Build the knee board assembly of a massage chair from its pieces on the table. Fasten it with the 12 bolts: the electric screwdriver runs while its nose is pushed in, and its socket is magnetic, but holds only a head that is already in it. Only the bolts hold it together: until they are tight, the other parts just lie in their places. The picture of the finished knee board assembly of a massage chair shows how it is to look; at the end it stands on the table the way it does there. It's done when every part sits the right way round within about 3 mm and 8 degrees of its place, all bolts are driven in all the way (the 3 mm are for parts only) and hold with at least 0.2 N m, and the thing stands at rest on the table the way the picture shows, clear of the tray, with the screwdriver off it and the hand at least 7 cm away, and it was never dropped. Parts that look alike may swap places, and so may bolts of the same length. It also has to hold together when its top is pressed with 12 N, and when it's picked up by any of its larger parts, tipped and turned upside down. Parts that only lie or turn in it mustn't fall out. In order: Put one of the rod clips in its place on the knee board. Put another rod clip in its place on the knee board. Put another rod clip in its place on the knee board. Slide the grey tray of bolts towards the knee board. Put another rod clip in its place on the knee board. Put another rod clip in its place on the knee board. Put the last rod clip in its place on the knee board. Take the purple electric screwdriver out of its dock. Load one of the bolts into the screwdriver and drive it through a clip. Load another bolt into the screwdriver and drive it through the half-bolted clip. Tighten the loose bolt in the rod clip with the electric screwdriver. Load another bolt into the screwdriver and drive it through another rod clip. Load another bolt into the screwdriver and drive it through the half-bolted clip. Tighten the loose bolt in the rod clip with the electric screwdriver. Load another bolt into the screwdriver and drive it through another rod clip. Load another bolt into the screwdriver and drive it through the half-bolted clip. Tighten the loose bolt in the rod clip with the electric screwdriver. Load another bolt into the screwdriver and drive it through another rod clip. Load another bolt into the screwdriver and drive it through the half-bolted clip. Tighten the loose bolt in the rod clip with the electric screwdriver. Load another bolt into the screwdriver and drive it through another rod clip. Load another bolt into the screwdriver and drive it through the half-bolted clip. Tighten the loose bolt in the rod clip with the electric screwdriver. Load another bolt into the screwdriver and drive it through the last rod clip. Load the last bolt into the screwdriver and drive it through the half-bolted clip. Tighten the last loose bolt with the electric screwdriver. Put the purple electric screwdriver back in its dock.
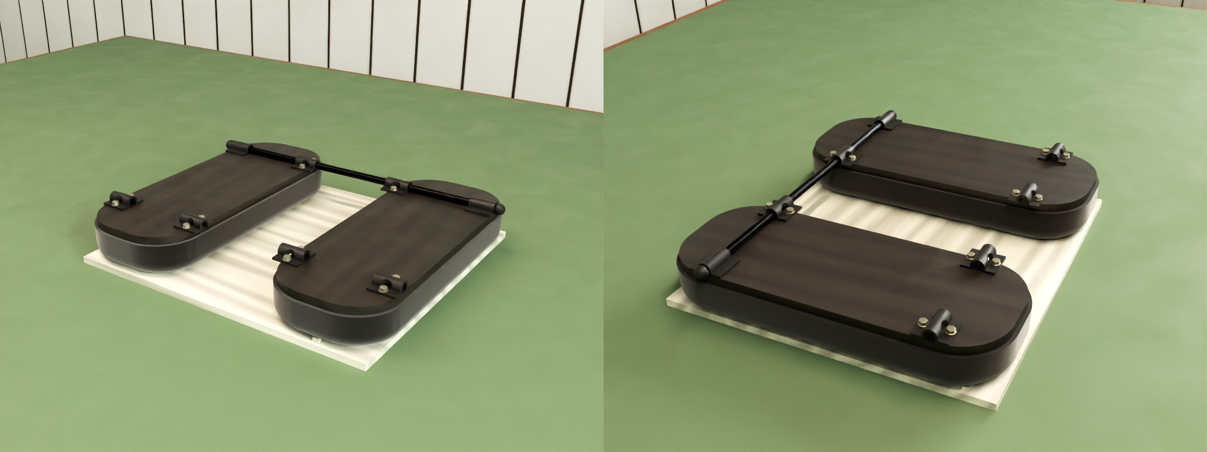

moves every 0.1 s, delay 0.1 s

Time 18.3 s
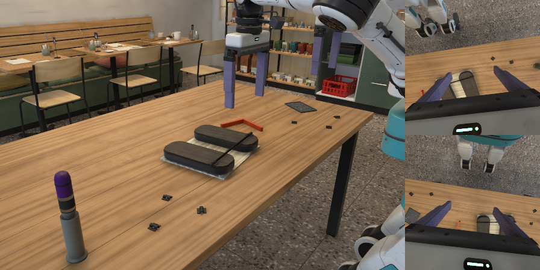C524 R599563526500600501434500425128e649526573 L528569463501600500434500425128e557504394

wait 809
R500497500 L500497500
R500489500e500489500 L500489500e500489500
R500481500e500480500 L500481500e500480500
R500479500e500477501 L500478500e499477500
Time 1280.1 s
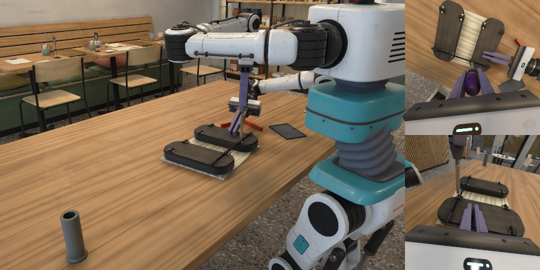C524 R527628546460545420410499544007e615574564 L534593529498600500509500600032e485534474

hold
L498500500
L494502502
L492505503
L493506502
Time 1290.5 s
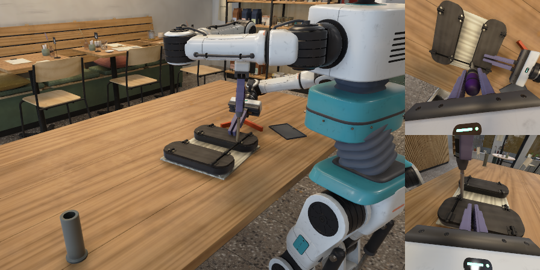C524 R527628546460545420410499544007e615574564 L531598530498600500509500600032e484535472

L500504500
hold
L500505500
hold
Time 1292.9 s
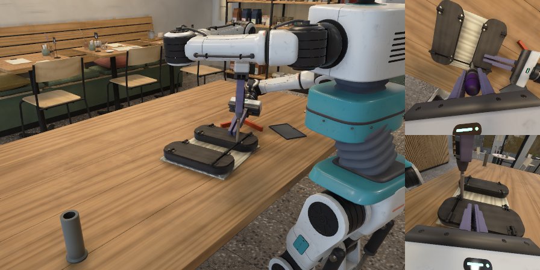C524 R527628546460545420410499544007e615574564 L531599530498600500509500600032e484536472

hold
hold
hold
hold
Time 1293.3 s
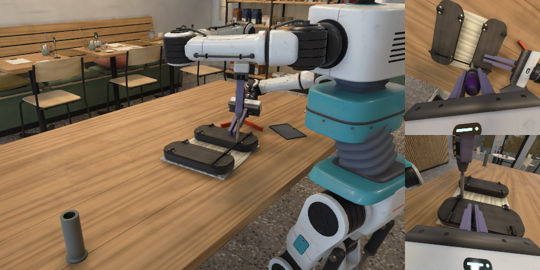C524 R527628546460545420410499544007e615574564 L531599530498600500508500600032e484536472

hold
hold
hold
hold
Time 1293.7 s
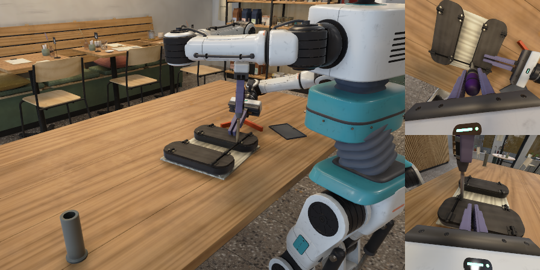C524 R527628546460545420410499544007e615574564 L531599530498600500509501600032e484536472

hold
hold
hold
hold
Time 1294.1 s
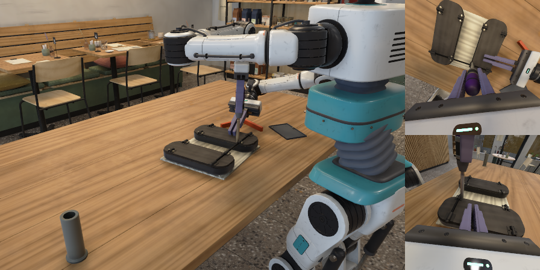C524 R527628546460545420410499544007e615574564 L531599530498600500509501600032e484536472

hold
hold
hold
hold
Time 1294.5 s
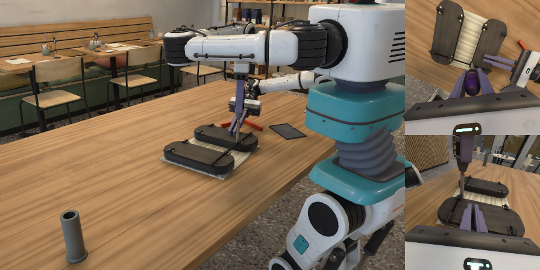C524 R527628546460545420410499544007e615574564 L531599530498600500509501600032e484536472

hold
hold
hold
hold
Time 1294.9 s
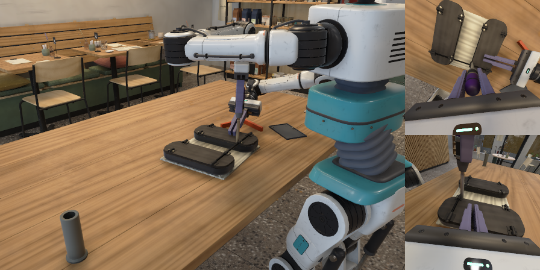C524 R527628546460545420410499544007e615574564 L531599530498600500509501600032e484536472

hold
hold
hold
L500497500
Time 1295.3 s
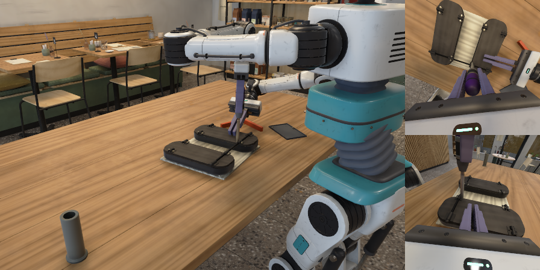C524 R527628546460545420410499544007e615574564 L531599530498600500509501600032e484536472

L500489500
L506488498
L513487496
L514491495
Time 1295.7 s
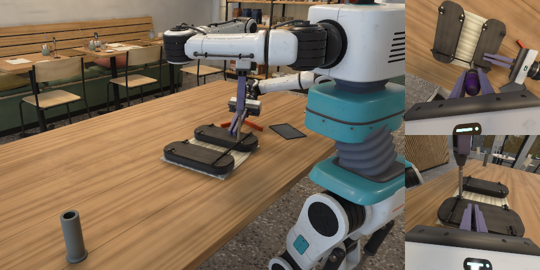C524 R527628546460545420410499544007e615574564 L534595529498600500509500600032e485534474

L510493496
L505496498
hold
L500500500
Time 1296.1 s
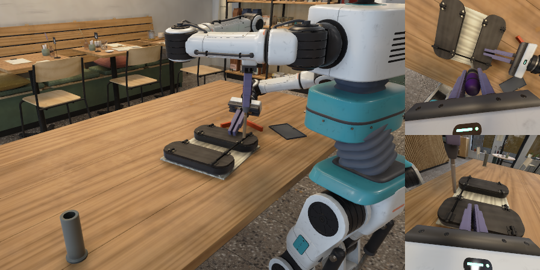C524 R527628546460545420410499544007e615574564 L536593528498600500509500600032e485533475

hold
hold
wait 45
L499500501500497500500
L498501501500491500500
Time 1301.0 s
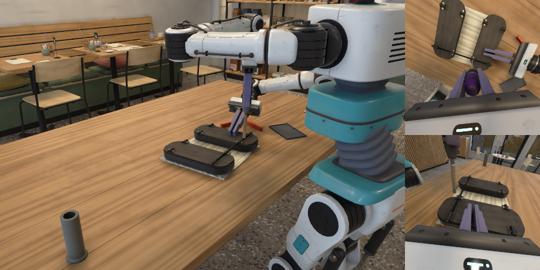C524 R527628546460545420410499544007e615574564 L536593528498600500509500600032e485533475

L497502500500485500500
L497503500500481500500
L497503500500481499500
L498504500500485499500
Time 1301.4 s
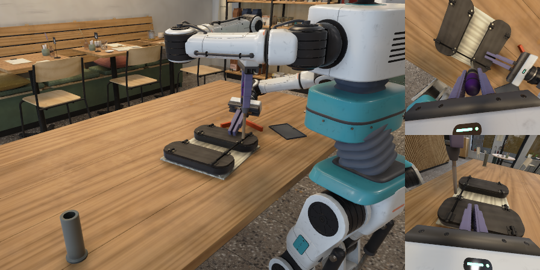C524 R527628546460545420410499544007e615574564 L536594528498600500485500599032e485534474

L498504500500490500500
L499505500
L500505501500499500500
L500504501
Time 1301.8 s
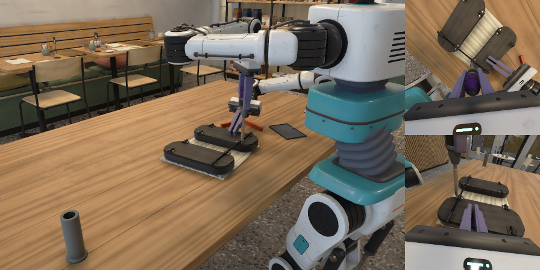C524 R527628546460545420410499544007e615574564 L535596527499600499473500596032e485535473

L499503501
hold
L498502501
L497502501
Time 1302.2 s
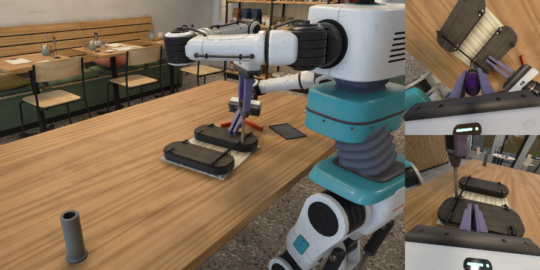C524 R527628546460545420410499544007e615574564 L535597528499600499473500596032e485536473

L497501501501499500500
L498502499501495501500
L499502498500492501500
L500502497500490501500
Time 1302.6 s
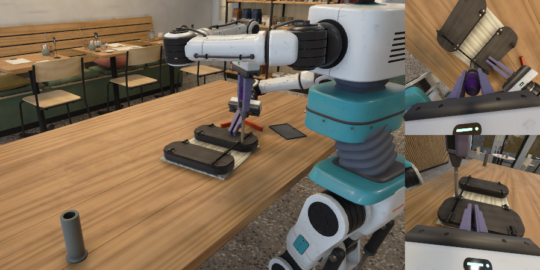C524 R527628546460545420410499544007e615574564 L535597528500600500468500595032e484536472

L500502497500491501500
L500502499499500500500
L500502501499509500500
L500501503499515500500
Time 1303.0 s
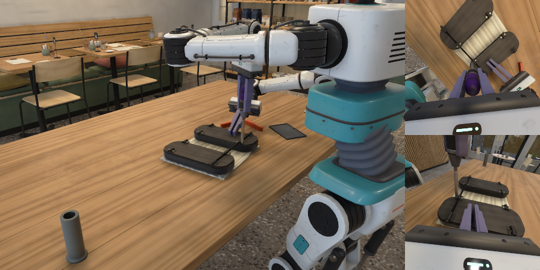C524 R527628546460545420410499544007e615574564 L535598527499600500461500592032e484536472

L500501503500517500500e501497502
Re501502499 L499501502500515500500
L499499500501509500500
L499499500501497500500
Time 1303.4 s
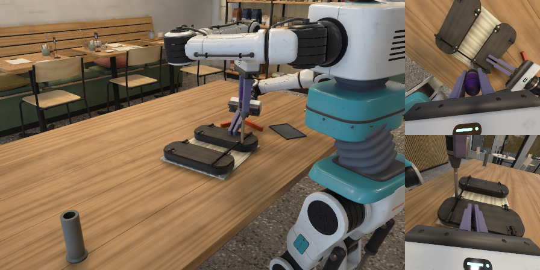C524 R527628545460544420410499544007e615574564 L535598528499600499485501599032e485536473

L500500500501490500500
hold
L500500501500498500500
L500500501500499500500
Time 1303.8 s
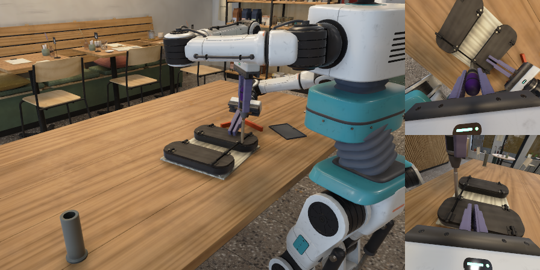C524 R527628546460545420410499544007e615574564 L535598527499600500477500597032e485536473

hold
hold
hold
hold
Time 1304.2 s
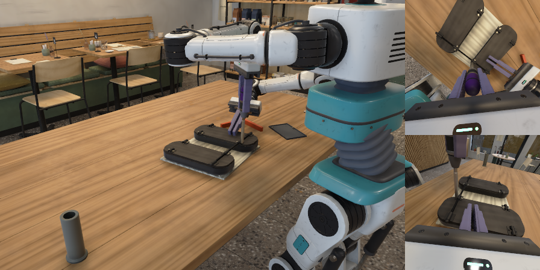C524 R527628546460545420410499544007e615574564 L535598527499600499476500597032e485536473

hold
hold
hold
hold
